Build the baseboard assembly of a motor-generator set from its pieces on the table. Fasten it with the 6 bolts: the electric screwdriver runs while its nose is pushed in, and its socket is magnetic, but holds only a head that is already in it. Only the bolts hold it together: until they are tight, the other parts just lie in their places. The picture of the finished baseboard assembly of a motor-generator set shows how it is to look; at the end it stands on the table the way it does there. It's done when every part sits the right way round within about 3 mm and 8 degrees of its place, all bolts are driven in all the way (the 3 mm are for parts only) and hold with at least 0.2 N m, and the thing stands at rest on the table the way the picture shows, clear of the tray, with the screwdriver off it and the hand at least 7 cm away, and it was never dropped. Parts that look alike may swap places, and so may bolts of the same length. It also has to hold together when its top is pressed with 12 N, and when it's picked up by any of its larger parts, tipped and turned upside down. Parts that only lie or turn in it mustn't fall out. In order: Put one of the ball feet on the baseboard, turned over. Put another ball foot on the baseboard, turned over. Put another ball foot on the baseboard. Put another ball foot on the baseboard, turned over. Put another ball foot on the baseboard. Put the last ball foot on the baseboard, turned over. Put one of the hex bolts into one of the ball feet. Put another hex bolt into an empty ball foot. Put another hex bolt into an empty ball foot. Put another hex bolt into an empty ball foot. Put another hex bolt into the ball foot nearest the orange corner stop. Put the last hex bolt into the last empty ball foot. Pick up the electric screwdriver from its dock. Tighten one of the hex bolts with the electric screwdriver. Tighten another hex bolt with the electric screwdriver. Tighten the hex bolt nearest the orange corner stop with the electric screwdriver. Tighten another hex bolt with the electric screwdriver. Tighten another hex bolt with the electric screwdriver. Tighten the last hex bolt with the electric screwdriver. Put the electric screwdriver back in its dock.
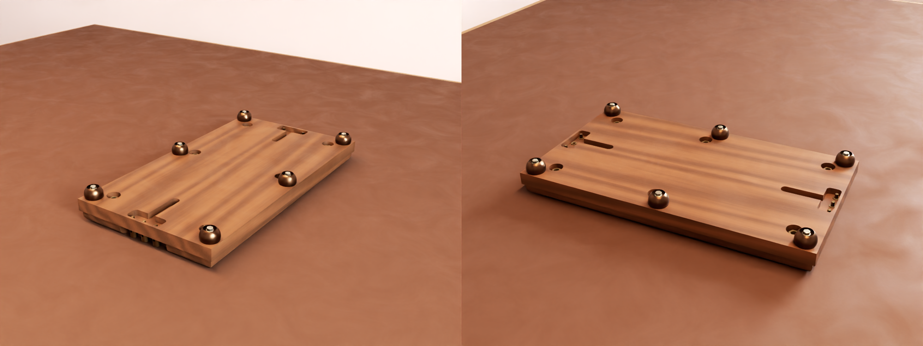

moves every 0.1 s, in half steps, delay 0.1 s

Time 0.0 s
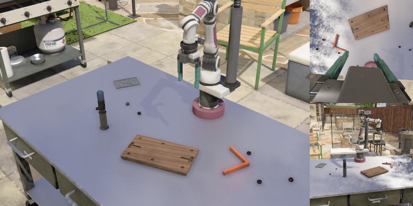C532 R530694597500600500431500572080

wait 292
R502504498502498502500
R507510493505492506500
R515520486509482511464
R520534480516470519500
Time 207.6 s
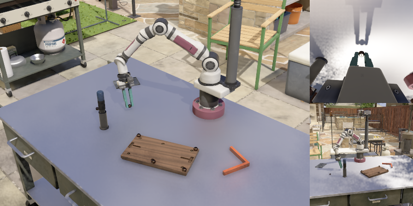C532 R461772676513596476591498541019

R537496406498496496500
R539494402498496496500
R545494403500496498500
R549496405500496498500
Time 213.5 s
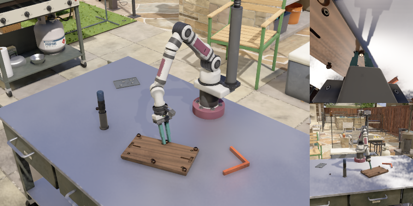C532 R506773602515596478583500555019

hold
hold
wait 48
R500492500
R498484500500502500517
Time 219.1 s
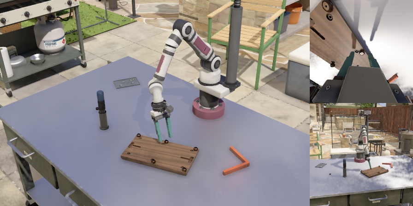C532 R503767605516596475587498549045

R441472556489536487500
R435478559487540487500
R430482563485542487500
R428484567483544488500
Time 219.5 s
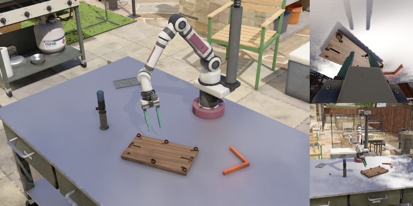C532 R490761617516591462597493524045

R428490569483542490500
R428494569481538494500
R428496569480538496500
R428500567478538496500
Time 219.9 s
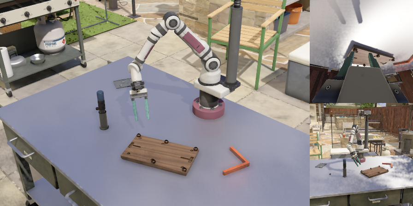C532 R474759632509583444599487496045

R424504566478536498500
R422506566480532502500
R420508566480530504500
R418510564478530506500
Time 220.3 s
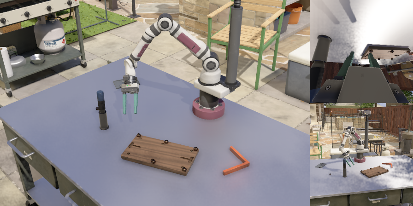C532 R458759647494572431595483474045

R418512564479528510500
R420514564481526512500
R420520568483524516500
R420524570484524518500
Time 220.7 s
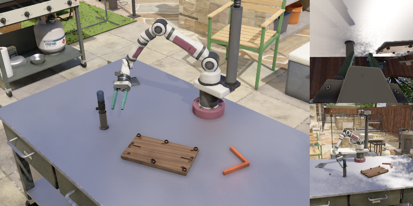C532 R441762661476559423590483459045

R422526570484522520500
R426526570488520521500
R430528569490518523500
R436530567492518523500
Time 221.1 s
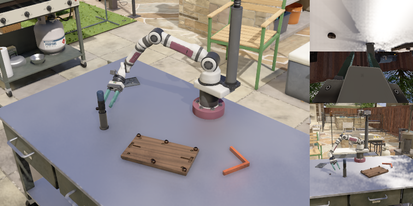C532 R425767676458546422585490448045

R449528555494514521500
R465526538496510517500
R480522522499508510500
R491518509
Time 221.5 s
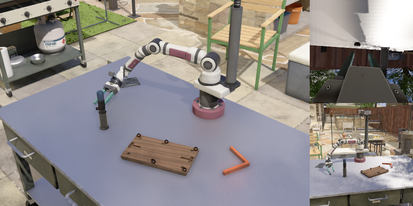C532 R415772687447536424582499442045

R496512502
hold
hold
hold
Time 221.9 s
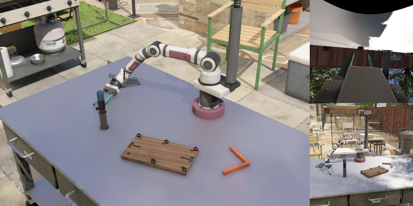C532 R415774687445536425581500441045

hold
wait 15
R498502500
R498506500
R498508500
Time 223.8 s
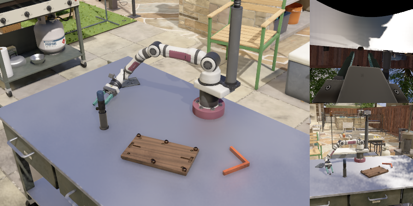C532 R414775687445536425581500441045

R496508502
R498508502
R498510502
R498510502
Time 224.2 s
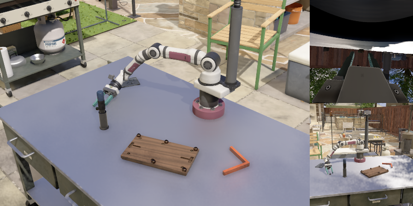C532 R414777688445536425581500441045

R500508500
R500506500
R500506500
R500506500
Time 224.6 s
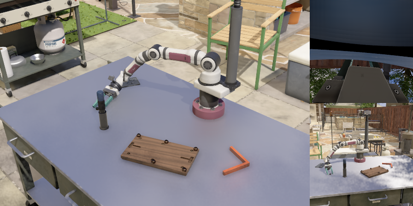C532 R414778688445536425581500441045

R498506500
R500506500
R500500500
hold
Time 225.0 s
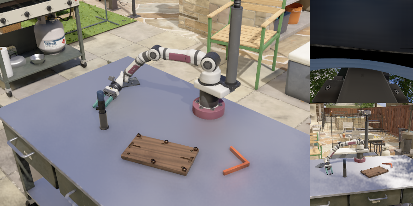C532 R414778688445535425581500441045

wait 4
R500500500500500500460
R500500500500500500460
R500500500500500500460
R500500500500500500461
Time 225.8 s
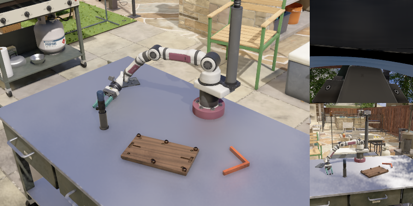C532 R414778688445536425581500441032

hold
hold
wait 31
R500498500
R500490500
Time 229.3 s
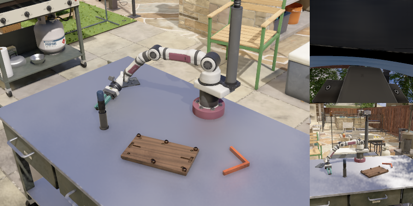C532 R414778688445536425581500441019

R506480497500498498500
R516472494503494492500
R533472489508488481500
R556474478513480469500
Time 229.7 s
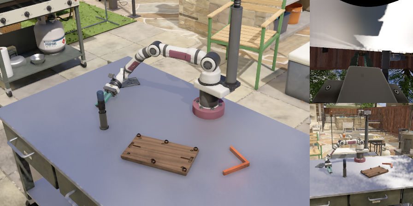C532 R417773687450542424583496444019

R578480472522472456500
R594488471535468448500
R598496474545466447500
R593500481551464451500
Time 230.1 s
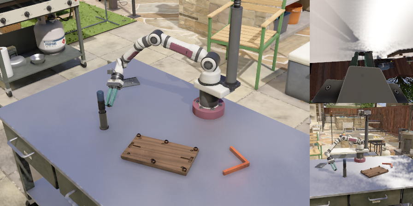C532 R436771680485571431588478458019

R585502486558464456500
R575502487565466464500
R565502488568466471500
R557502488570464477500
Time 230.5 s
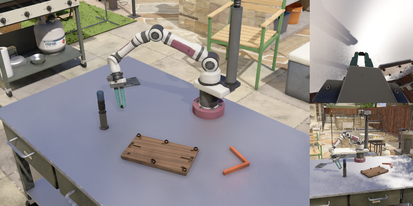C532 R452771677520593470590471468019

R549502489571464485500
R541500490570462493500
R533498489568458499500
R525496488565456506500
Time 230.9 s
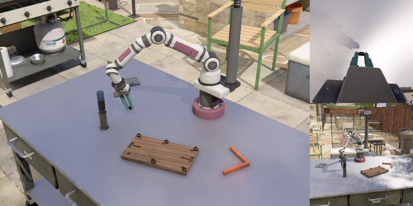C532 R462771675526593527596478481019

R517496486561452512500
R509496485558448516500
R500496482552446521500
R494498477547444524500
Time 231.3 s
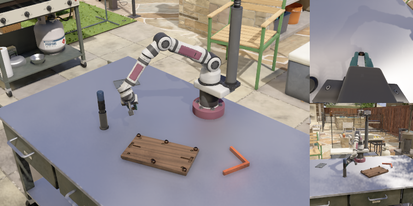C532 R464770672497573569599493512019

R490502475538448522500
R488510475526454518500
R490520479515464513500
R497528486509478507500
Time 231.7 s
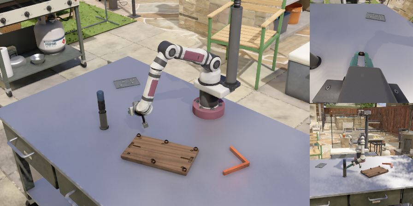C532 R462773666463554576590500544019

R499526492502490504500
R498518496
R498510500
R500504500500500500500
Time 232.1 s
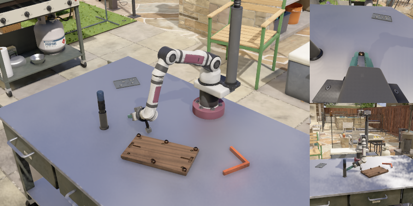C532 R461777665459552575588501548019

hold
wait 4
R500502500
R500506500
R498508500
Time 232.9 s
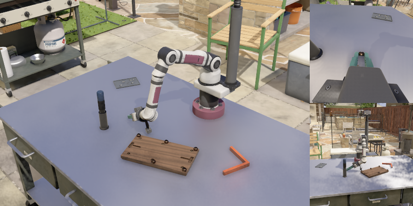C532 R461777665458552575588501548019

R498506500
R500504500
R500504500
R500506500
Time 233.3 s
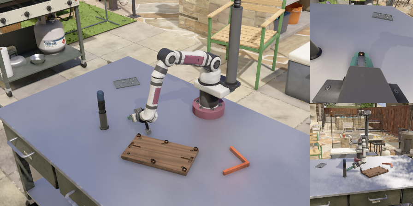C532 R461779665458552575588501548019

R500500500
hold
hold
hold
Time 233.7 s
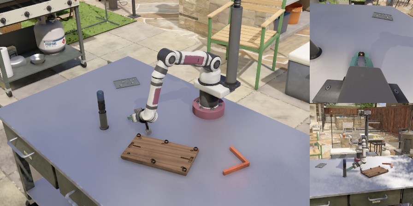C532 R461779665458552575588501548019

hold
hold
R500500500500500500518
hold
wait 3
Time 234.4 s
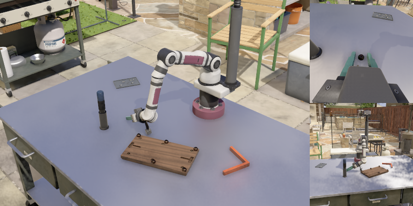C532 R461779665458552575588501548036

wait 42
R500496500
R500490500500502498508
R500480500497506492500
R502472502492510485500
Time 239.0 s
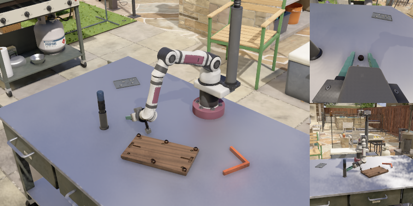C532 R461776665461554575589499547044

R504470504483514473500
R507474505474518464500
R508480501464518457500
R508484495455514454500
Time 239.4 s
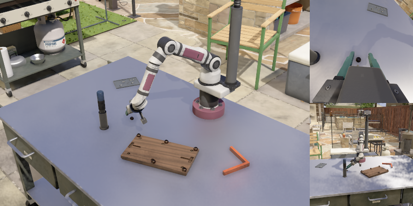C532 R463771666486574566591484538044

R505490491444506457500
R505498489434502462500
R503502490433498470500
R501506490434496478500
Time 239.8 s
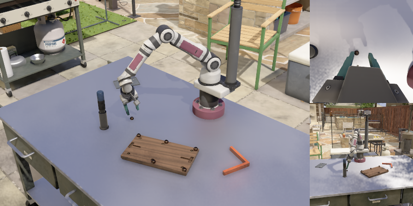C532 R464770664511596526586478546044

R499512492439494488500
R497516494445494495500
R496520496456496500500
R496522500468500503500
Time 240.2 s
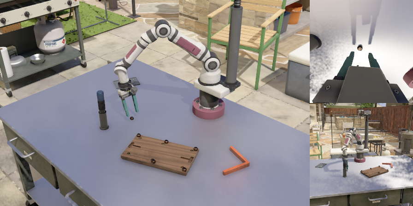C532 R463773662516598486583494555044

R498520500482500504500
R498514500
hold
R500502502500500500500
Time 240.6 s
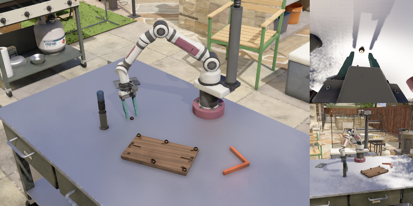C532 R463776662514597478583500556044

hold
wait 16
R500502500
R500506500
R500508500
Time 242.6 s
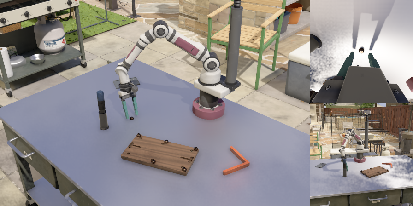C532 R463776662514597478583500556044

R498510500
R498510500
R498510500
R500510500
